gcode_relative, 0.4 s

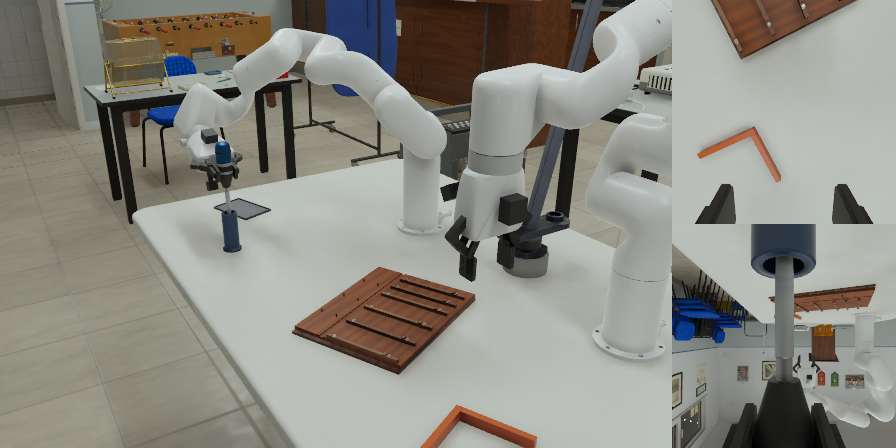R 543 -478 207, -3 97 -26, -100 -3 0, 37. L 399 306 251, -1 -2 -100, -100 0 1, 66. Camera 1018 978 688, -44 -81 -39, -88 48 -3

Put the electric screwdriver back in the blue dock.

T1 G91 G1 X-0.1 Y0.2 Z-9.7 A0.0 B0.0 C0.0 S0.0
